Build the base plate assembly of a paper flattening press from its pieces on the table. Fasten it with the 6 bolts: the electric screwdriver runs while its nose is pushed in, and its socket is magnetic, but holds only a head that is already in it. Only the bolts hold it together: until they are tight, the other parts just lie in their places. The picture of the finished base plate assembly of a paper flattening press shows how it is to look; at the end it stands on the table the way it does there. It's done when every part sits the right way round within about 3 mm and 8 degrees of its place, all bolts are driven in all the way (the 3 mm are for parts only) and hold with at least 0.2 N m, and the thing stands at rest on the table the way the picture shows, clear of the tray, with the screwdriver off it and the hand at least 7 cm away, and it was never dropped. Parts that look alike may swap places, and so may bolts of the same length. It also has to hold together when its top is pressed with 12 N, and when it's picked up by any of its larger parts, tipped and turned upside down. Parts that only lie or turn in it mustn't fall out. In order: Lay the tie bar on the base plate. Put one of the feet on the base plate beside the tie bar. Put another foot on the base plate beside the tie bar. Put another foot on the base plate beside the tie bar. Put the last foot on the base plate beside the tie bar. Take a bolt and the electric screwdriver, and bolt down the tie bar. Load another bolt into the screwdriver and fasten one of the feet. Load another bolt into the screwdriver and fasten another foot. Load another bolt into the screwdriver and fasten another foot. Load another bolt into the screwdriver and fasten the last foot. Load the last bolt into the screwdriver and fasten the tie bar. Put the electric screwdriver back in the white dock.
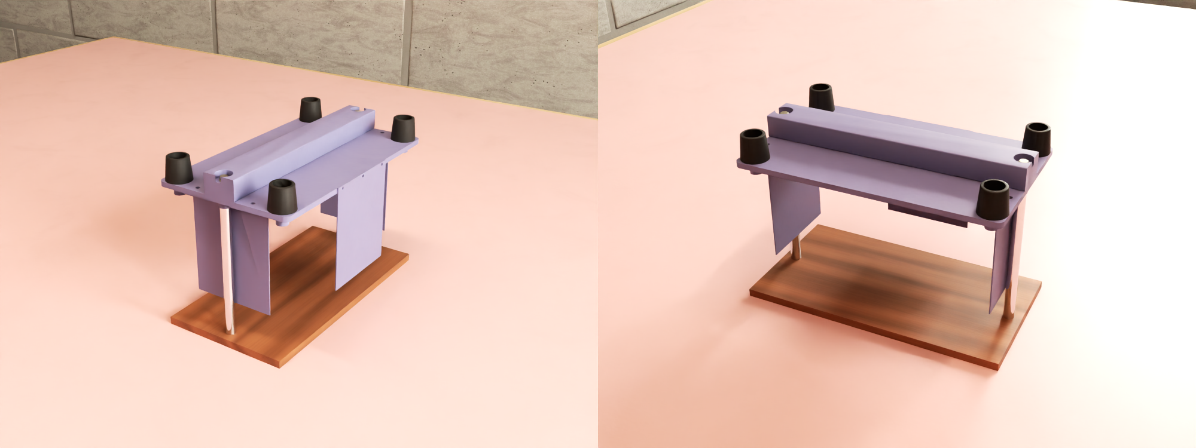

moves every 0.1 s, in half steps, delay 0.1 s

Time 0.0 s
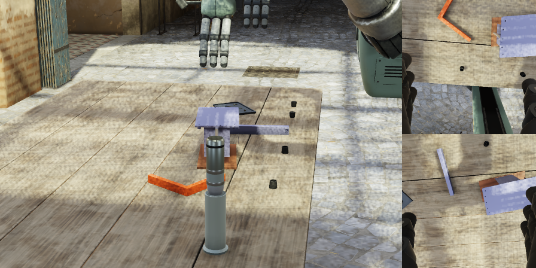C517 R535559695500600500480500402126t500425645i523574647m500574647r477574647e581488754 L506570621500600500519500598126t500576645i523426647m500426647r477426647e539495555

R503498500 L503498500
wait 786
R503500500
L503500500
hold
Re493494505 Le494494500
hold
Re489488506 Le490488499
R503502500
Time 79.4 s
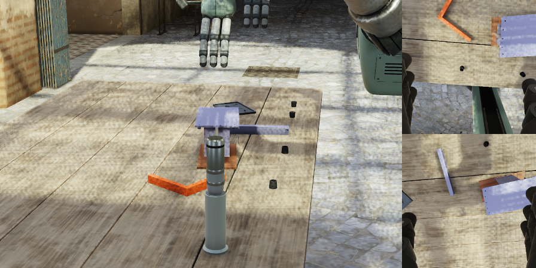C517 R535559695500600500480500402126t500425645i523574647m500574647r477574647e580487754 L506571621500600500519500598126t500576645i523426647m500426647r477426647e538494554

Re488484508 L501500501e487484499
Re485482508 Le486484498
Re485478508 Le486480498
Re485482508 Le487482499
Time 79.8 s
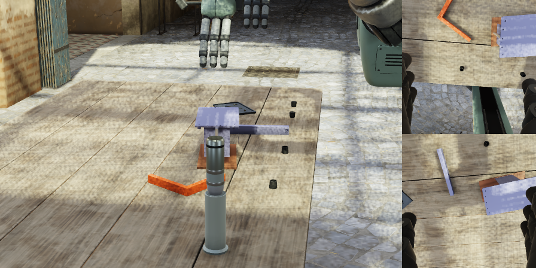C517 R535559695500600500480500402126t500425645i523574647m500574647r477574647e577483756 L506571621500600500519500598126t500576645i523426647m500426647r477426647e535490554

R501500501e485480508 Le487480499
Re483478506 Le484478499
Re482478508 Le484478499
Re482478505 Le484478499
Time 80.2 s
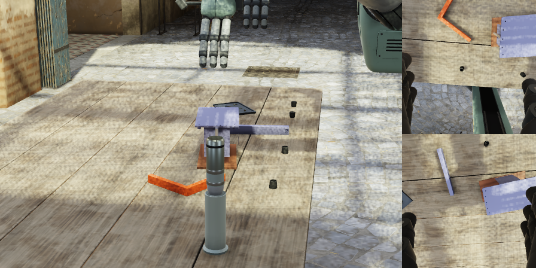C517 R535559695500600500480500402126t500425645i523574647m500574647r477574647e574478758 L506571621500600500519500598126t500576645i523426647m500426647r477426647e532485553

Re482476505 Le485478502
Re482476505 Le485476502
Re480476504 Le483476503
Re480476504 Le483476503
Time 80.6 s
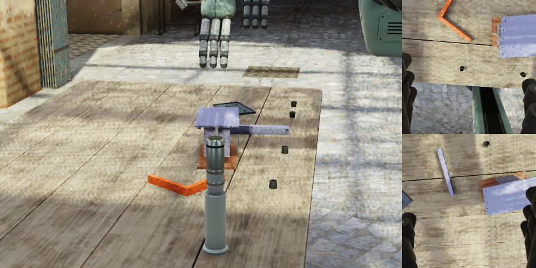C517 R535559695500600500480500402126t500425645i523574647m500574647r477574647e570473759 L506571621500600500519500598126t500576645i523426647m500426647r477426647e529480553

Re479476502 Le483476503
Re480478501 Le485478505
Re480480501 Le485478505
Re483480501 L503498500e486480506
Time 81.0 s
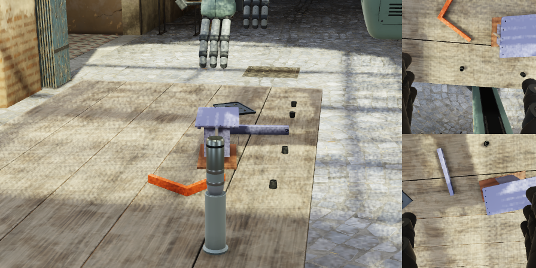C517 R535559695501600500480500402126t500425645i523574647m500574647r477574647e566467759 L506571621500600500519500598126t500576645i523426647m500426647r477426647e526475554

Re483482501 Le487480505
Re483482501 Le487482505
Re484484499
R503498500e486486498 L503498500e489486506
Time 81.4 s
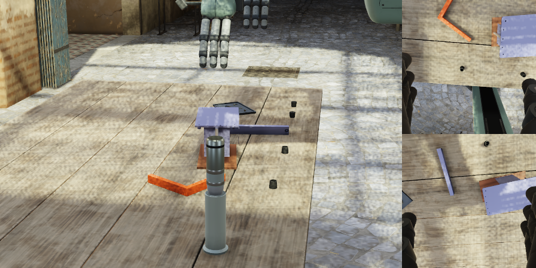C517 R535559695500600500480500402126t500425645i523574647m500574647r477574647e563463759 L506571621500600500519500598126t500576645i523426647m500426647r477426647e524471555

hold
Re490488499 Le490488505
R503496500 L503496500
Re489490498 Le492488506
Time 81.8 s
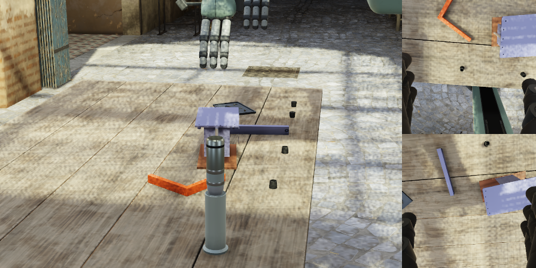C517 R535559695500600500480500402126t500425645i523574647m500574647r477574647e561460759 L506570621500600500519500598126t500576645i523426647m500426647r477426647e522468556

hold
hold
hold
hold
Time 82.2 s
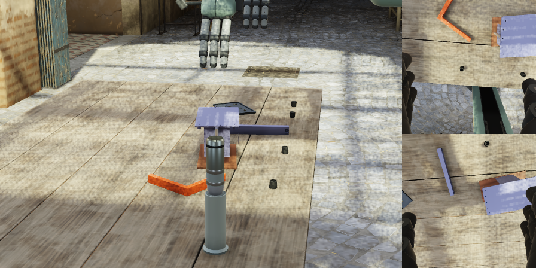C517 R535559695500600500480500402126t500425645i523574647m500574647r477574647e560460758 L506571621500600500519500598126t500576645i523426647m500426647r477426647e522467556

hold
hold
hold
R503498500
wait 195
R501500501
R502506504499494501500
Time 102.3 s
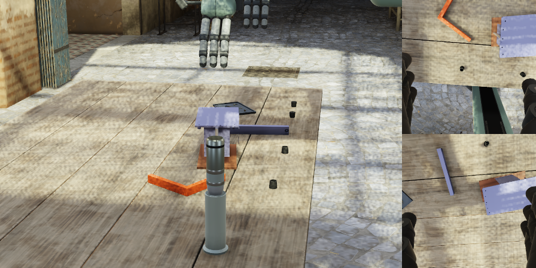C517 R535559695500600500480500402126t500425645i523574647m500574647r477574647e561460759 L506570621500600500519500598126t500576645i523426647m500426647r477426647e522467556

R500516508496488502500t500502500i500498500m500498500r500498500
R499534516490476502500t500505500i500495500m500495500r500495500
R498550523486466503500t500508500i500492500m500492500r500492500
R498558531483458506500t500510500i500490500m500490500r500490500
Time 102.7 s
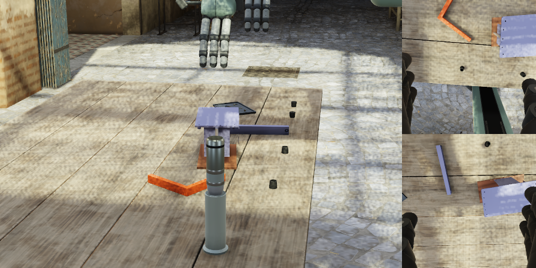C517 R534565697500600495493495400124t500428645i523570647m500570647r477570647e563466765 L506570621500600500519500598126t500576645i523426647m500426647r477426647e522467556

R500560533483454509500t500510500i500490500m500490500r500490500
R498564531485452510500t500508500i500489500m500489500r500489500e533550547
R497566530483452512500t500507499i500489499m500489499r500489499
R498568528483452512500t500506499i500489499m500489499r500489499
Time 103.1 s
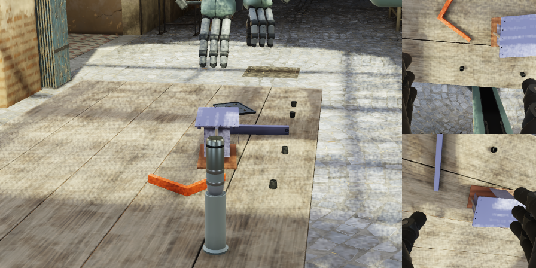C517 R533579704498598482528484405100t500439646i523557647m500557647r477557647e570478776 L506570621500600500519500598126t500576645i523426647m500426647r477426647e522467556

R498566528484454515500t500506500i500490500m500490500r500490500
R495564528485456516500t500507499i500490500m500490500r500490500e537560534
R493562531485458516500t500509499i500489500m500489500r500489500
R493564531485458519500t500510500i500488500m500488500r500488500e533556523
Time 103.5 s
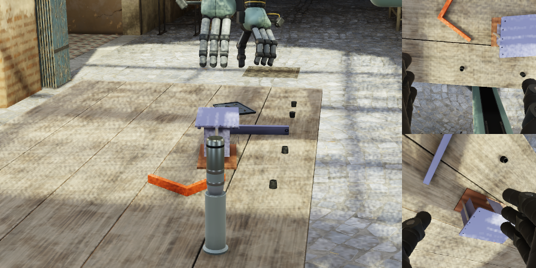C517 R532593710496595470560478423080t500446645i523544646m500544646r477544646e578490783 L506570621500600500519500598126t500576645i523426647m500426647r477426647e522467556

R496568531485456522500t500510500i500488500m500488500r500488500e533560520 Le499504501
R498568531485456522500t500510500i500494500m500494500r500494500
R498564531485456522500t500510500i500495500m500495500r500495500
R494560530485458525500t500510500i500496500m500496500r500496500e516544504
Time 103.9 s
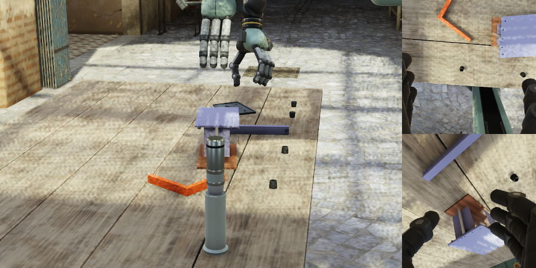C517 R531608717495590457584480449058t500457645i523533646m500533646r477533646e584501786 L506571621500600500519500598126t500576645i523426647m500426647r477426647e522467556

R494566530485458527500t500511500
R494560527487462526500t500504500
R495552526490468523500t500515496i500491498m500491498r500491498
R496534516492478517500t500526491i500485496m500485496r500485496
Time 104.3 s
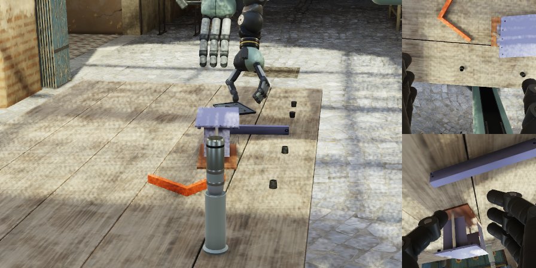C517 R529622723494584446597493478046t500466645i523529646m500529646r477529646e585509785 L506570621499600500519500598126t500576645i523426647m500426647r477426647e522467556

R499518507496488510500t500526491e500520497
R500506503t500494503i500507502m500507502r500507502
hold
Rt500483506
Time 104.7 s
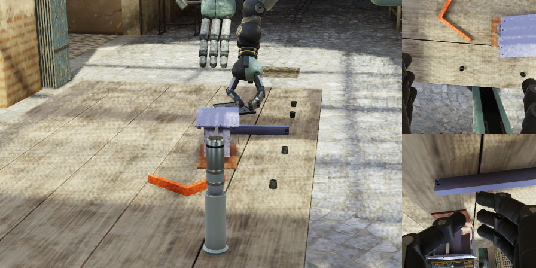C517 R528626725493582444599499486022t500482641i523522645m500522645r477522645e585512785 L506570621500600500519500598126t500576645i523426647m500426647r477426647e522467556

hold
hold
hold
hold
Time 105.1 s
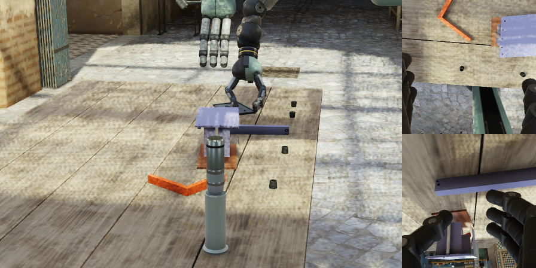C517 R528626725493582444599499486042t500470645i523529647m500529647r477529647e585512785 L506570621500600500519500598126t500576645i523426647m500426647r477426647e522467556

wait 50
R503496497501498501500
R504488496502494504500
R505470494506486508500
R510446493513476512500
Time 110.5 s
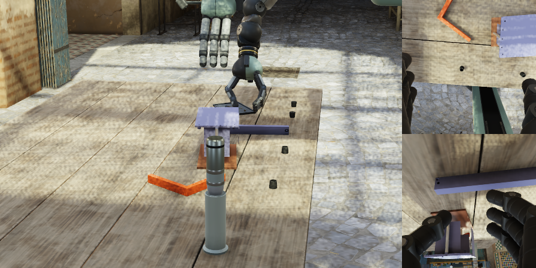C517 R529624725493583444599501489042t500470645i523529647m500529647r477529647e586510786 L506570621500600500519500598126t500576645i523426647m500426647r477426647e522467556

R512428492519466518500e517464511
R517420491522456523500
R521424486525446523500
R522436482529436524500
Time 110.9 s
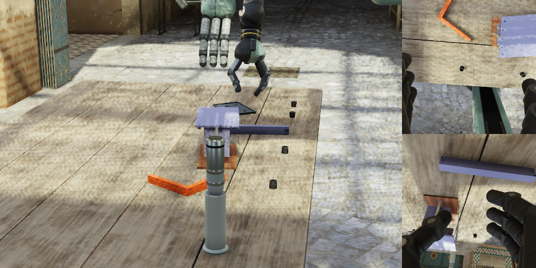C517 R531609724494589455597516519042t500470645i523529647m500529647r477529647e590501788 L506570621500600500519500598126t500576645i523426647m500426647r477426647e522467556

R522458482531430523500
R522484482530430520500
R522512485529430516500
R522538485529432513500e437512468
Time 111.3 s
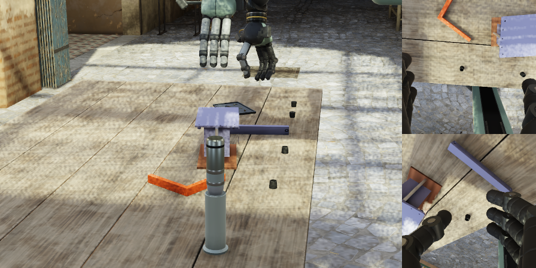C517 R536603721497597474571520567042t500470645i523529647m500529647r477529647e582496785 L506570621500600500519500598126t500576645i523426647m500426647r477426647e521467556

R522560485527434509500
R524576486526438505500
R519580491521446503500e437546456
R515580492517458502500e459562465
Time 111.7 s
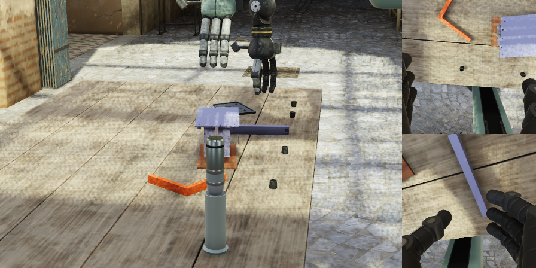C517 R540617718500600493529507595042t500470645i523529647m500529647r477529647e568503776 L506570621499600500519500598126t500576645i523426647m500426647r477426647e522468556

R510572495513470501500
R506558497507480501500
R504540498503490500500
R504524498
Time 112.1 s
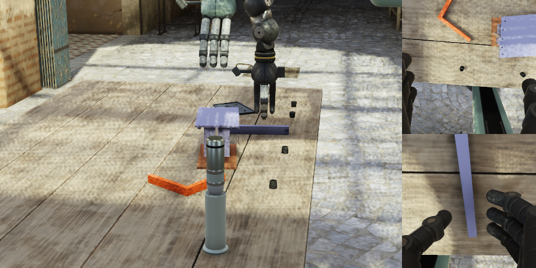C517 R542631718500600501509499600042t500470645i523529647m500529647r477529647e563513771 L506571621500600500519500598126t500576645i523426647m500426647r477426647e522467556

R503512500
hold
hold
hold
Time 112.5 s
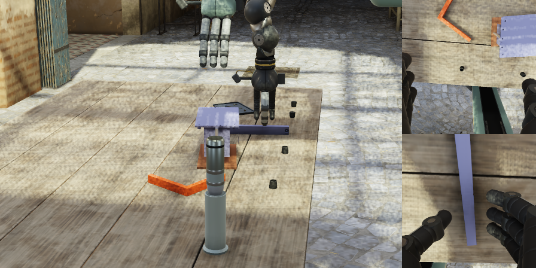C517 R542634718500600501509499600042t500470645i523529647m500529647r477529647e563514771 L506570621500600500519500598126t500576645i523426647m500426647r477426647e522467556

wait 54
R501504499
R503514497
R503524497
R503528500
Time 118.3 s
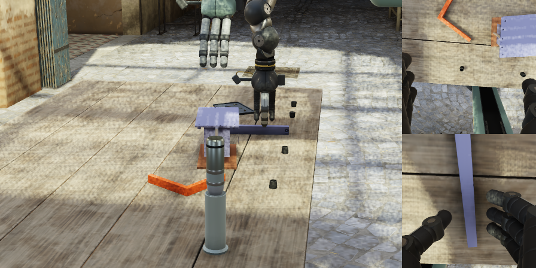C517 R542636717500600501509499600042t500470645i523529647m500529647r477529647e562516770 L506570621500600500519500598126t500576645i523426647m500426647r477426647e522467556

R503526503
R503518503e506518500
R504510501
hold
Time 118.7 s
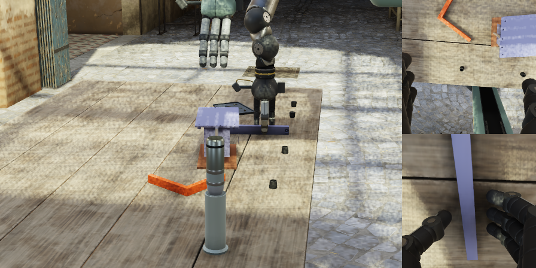C517 R542641718501600501509499600042t500470645i523529647m500529647r477529647e563519769 L506571621500600500519500598126t500576645i523426647m500426647r477426647e522468556

hold
Rt500502500i500498500m500498500r500498500
Rt500505500i500495500m500495500r500495500
Rt500505500i500495500m500495500r500495500
Rt500505500i500495500m500495500r500495500
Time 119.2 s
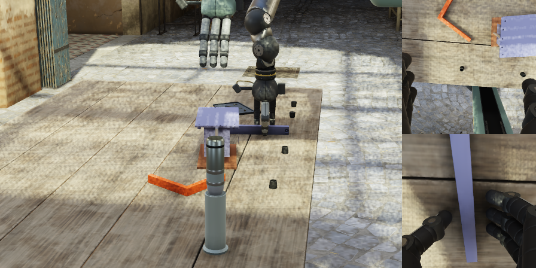C517 R542641718500600501509499600037t500472645i523526647m500526647r477526647e563519769 L506570621500600500519500598126t500576645i523426647m500426647r477426647e522467556

Rt500505500i500495500m500495500r500495500
Rt500505500i500495500m500495500r500495500
Rt500505500i500495500m500495500r500495500
Rt500505500i500495500m500495500r500495500
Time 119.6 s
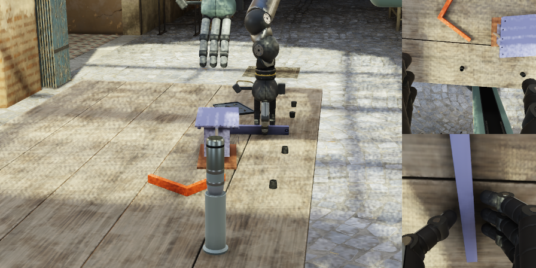C517 R542641718500600501509499600026t500477645i523521647m500521647r477521647e563519769 L506570621500600500519500598126t500576645i523426647m500426647r477426647e522467556

Rt500505500i500495500m500495500r500495500
Rt500505500i500495500m500495500r500495500
Rt500505500i500495500m500495500r500495500
Rt500505500i500495500m500495500r500495500
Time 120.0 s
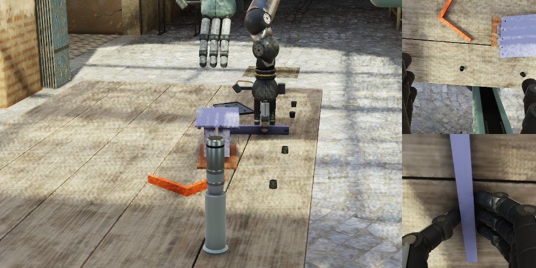C517 R542641718500600501509499600015t500482645i523515647m500515647r477515647e563519769 L506570621500600500519500598126t500576645i523426647m500426647r477426647e522467556

Rt500500499i500494500m500494500r500494500
Rt500507497i500496498m500496498r500496498
Rt500521490i500490495m500490495r500490495
Rt500532482i500485492m500485492r500485492
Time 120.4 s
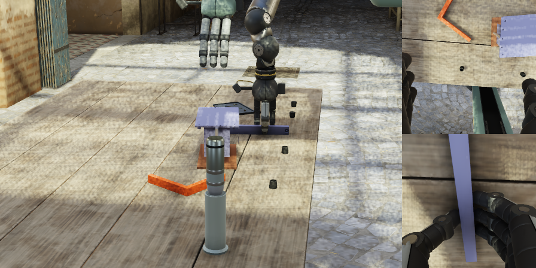C517 R542641718500600501509499600011t500484645i523512647m500512647r477512647e563519769 L506570621500600500519500598126t500576645i523426647m500426647r477426647e522467556

Rt500534480i500483492m500483492r500483492
hold
hold
Rt500532481r500482492
Rm500482492
hold
hold
hold
hold
Ri500482492
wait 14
R501494499 L504498501
R501486499 L506498505500502500500
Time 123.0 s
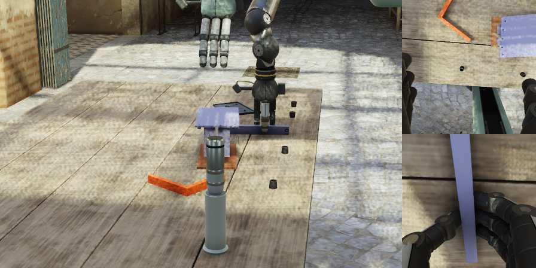C517 R542642718501600501509499600009t500485644i523512646m500512646r477512646e563519769 L506570621500600500519500598126t500576645i523426647m500426647r477426647e522467556

R498476496499500501500 L508500515500506500500t500496500i500504500m500504500r500504500
R497464492496502504500 L510500528500508500500t500493500i500507500m500507500r500507500
R495450479486506512500 L511502538500510500500t500490500i500510500m500510500r500510500
R494442465474512519500 L512504543500512500500t500490500i500510500m500510500r500510500
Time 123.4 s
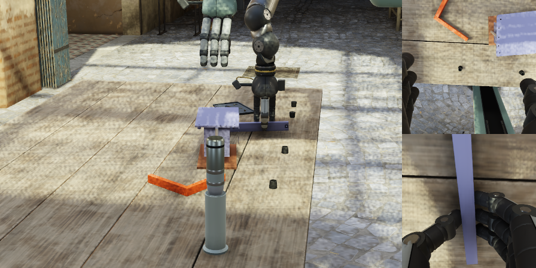C517 R541636716498600498510502600009t500485644i523513647m500512646r477512646e566516773 L507571625500600500524500597121t500570645i523432647m500432647r477432647e520467561

R493438452463516523500i500481491 L513504548501512501500t500491500i500510500m500510500r500510500
R488438442456516527500t500531481 L515502549501512501500t500492500i500510500m500510500r500510500
R485438437450518530500 L513504548500512500500t500494500i500511500m500511500r500511500
R482434431445520530500 L512504546500512500500t500494500i500511500m500511500r500511500e488496554
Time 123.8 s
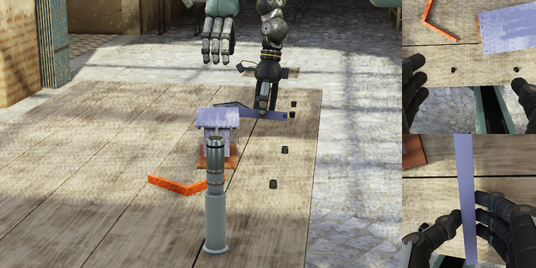C517 R539624705479594471518532593009t500486644i523513647m500512647r477512646e584515784 L509572636499600500533500595098t500560646i523444647m500444647r477444647e516468571

R480432430440520529500 L512502546500512500500t500493500i500511500m500511500r500511500
R479434426439518528500m500481491 L513502545501512501500t500492499i500511500m500511500r500511500
R479438429440516526500t500530482i500480490 L513504548501512501500t500491499i500511500m500511500r500511500
R479438431441512525500 L513504548500514500500t500491500i500512500m500512500r500512500
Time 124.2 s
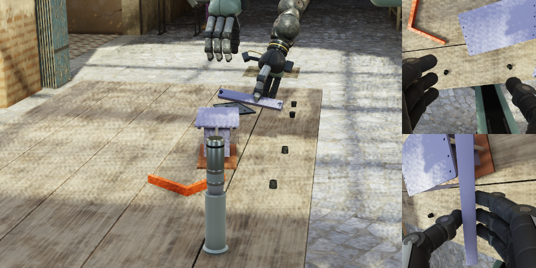C517 R534610689457568441519571568009t500486644i523513647m500513647r477512646e597520788 L512573647499600500541500591077t500553645i523458647m500458647r477458647e515467582

R479440431441510525500 L512506549500514500500t500490500i500512500m500512500r500512500
R476440426437510524500i500479490e482562472 L512504549500512500500t500490500i500505500m500505500r500505500
R479442429440508521500 L513502548501512501500t500490500i500505500m500505500r500505500
R483448436447504519500 L514500543501512501500t500490500
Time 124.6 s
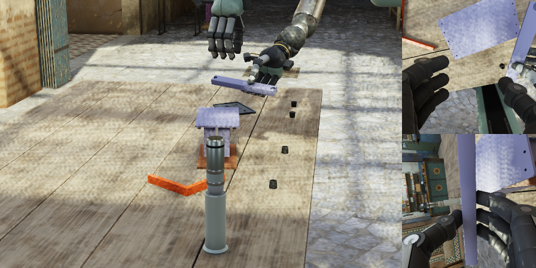C517 R528597674443529423510595528009t500486644i523514647m500513647r477512646e595532783 L514574658499600499550501587056t500542645i523468647m500468647r477468647e514468593

R488460448459502514500 L514502541501512499500t500490500
R494474465472502510500t500529483 L514504538501510499500t500492499i500505499m500505499r500505499
R501484482485502508500 L511510532501508501500t500481495i500511497m500511497r500511497
L506518522501506501500t500497500i500499500m500499500r500499500
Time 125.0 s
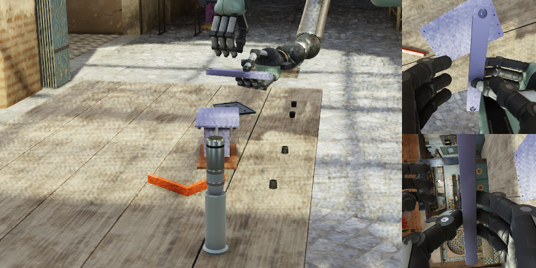C517 R525590665441503420502600502009t500486644i523514647m500513647r477512646e593541777 L516575667500600500557500582041t500532645i523473646m500473646r477473646e514469602

R501496496 L505520510500504500500
Ri500478489 L503518500
R501496496 L503512497
Lt500502500i500499500m500499500r500499500
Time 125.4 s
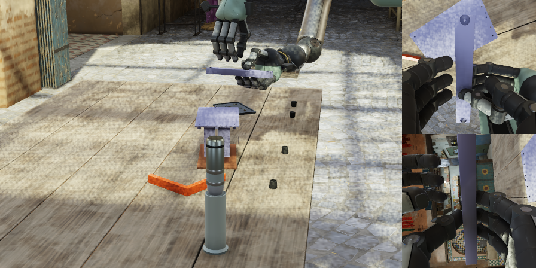C517 R525590665440501420501600501009t500486644i523514647m500513647r477512646e593542777 L517579670500600500559500581040t500529645i523471647m500471647r477471647e513472604

L503500497
hold
hold
hold
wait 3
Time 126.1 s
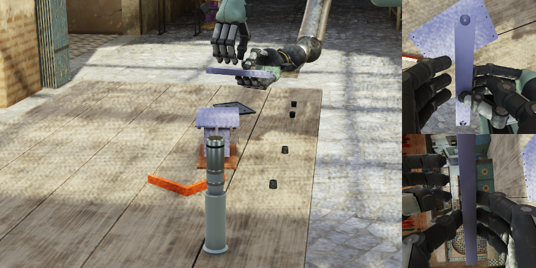C517 R525589665440501420501600501009t500486644i523514647m500513647r477512646e593542777 L517580669499600500559500581042t500531645i523471647m500471647r477471647e513472604

Rt500529484m500480490
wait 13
Ri500477489
Rt500528484
hold
hold
hold
hold
hold
Rt500528485
hold
hold
Ri500477488
hold
hold
hold
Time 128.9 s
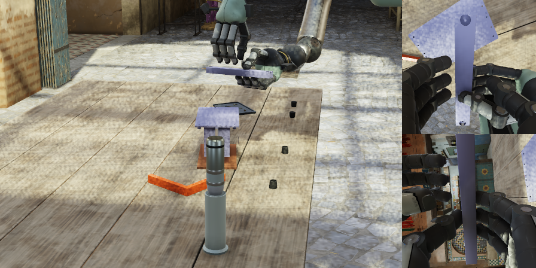C517 R525589665440501420501600501009t500486644i523513646m500513646r477512646e593542777 L517580669499600500559500581042t500531645i523471647m500471647r477471647e513472604

Ri500478489
hold
hold
hold
hold
hold
Rm500480490
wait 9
Ri500477488
hold
hold
hold
hold
hold
Rt500528485
hold
hold
hold
hold
hold
hold
hold
hold
L500500497499500501500
L497506494493498502500
L497512492489496503500
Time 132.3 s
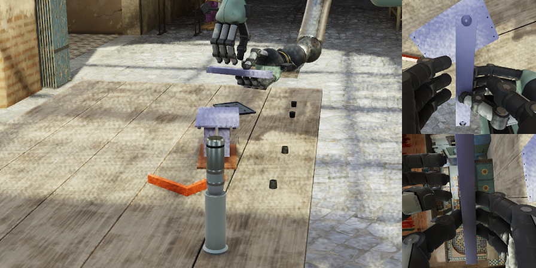C517 R525589665440501420501600501009t500486644i523513646m500513646r477512646e593542777 L516580669499600498558502581042t500531645i523471647m500471647r477471647e514472606

L498518493490496502500
L500522494496496502500
L503522494499498501500
L503518494
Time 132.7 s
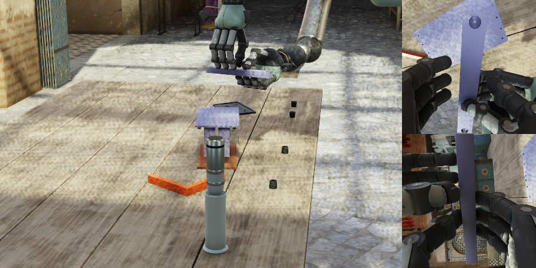C517 R525589665440501420501600501009t500486644i523513646m500513646r477512646e593542777 L516585668498600493556507582042t500531645i523471647m500471647r477471647e514475610

L501512496
Rt500528486 L503508497
hold
hold
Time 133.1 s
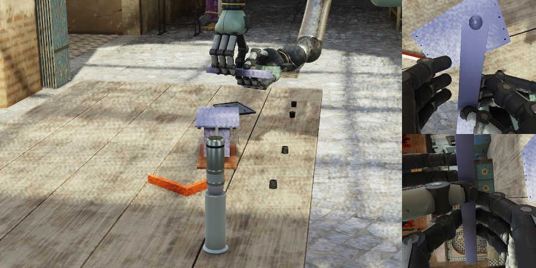C517 R525589665440501420501600501009t500486644i523513646m500512646r477512646e593542777 L516587668498600493556507582042t500531645i523471647m500471647r477471647e513476610

Rt500528485 Lt500498500i500502500m500502500r500502500
Lt500495500i500505500m500505500r500505500
Li500505500m500505500r500505500
Lt500495500i500505500m500505500r500505500
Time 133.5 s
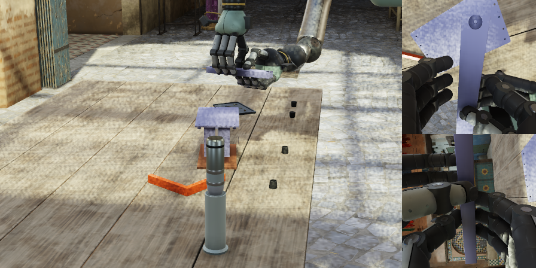C517 R525589665440501420501600501009t500485645i523513646m500512646r477512646e593542777 L516587668498600493556507582035t500527645i523475647m500475647r477475647e513476610

Lt500495500i500505500m500505500r500505500
Lt500495500i500505500m500505500r500505500
Lt500495500i500505500m500505500r500505500
Ri500478489 Lt500495500i500505500m500505500r500505500
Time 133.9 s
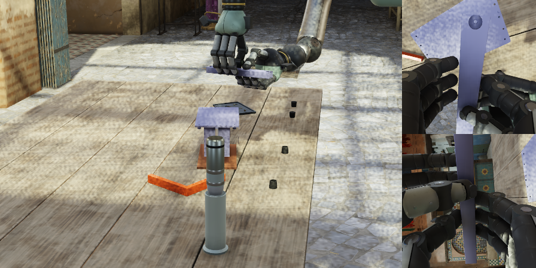C517 R525589665440501420501600501009t500485645i523513646m500512646r477512646e593542777 L516587668498600493556507582025t500522645i523480647m500480647r477480647e513476610

Lt500495500i500505500m500505500r500505500
Lt500499500i500501500m500501500r500501500
Lt500485494i500507497m500507497r500507497
Lt500473486i500514494m500514494r500514494
Lt500466480i500518492m500518492r500519492
